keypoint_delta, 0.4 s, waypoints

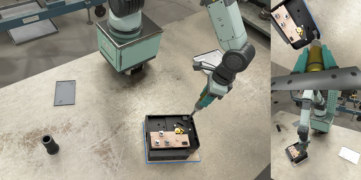R 308 608 431, -10 100 0, 25 2 97, 33. Camera 829, 6 80 60, 100 -8 0

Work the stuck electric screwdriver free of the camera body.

R498499502505499507499500488
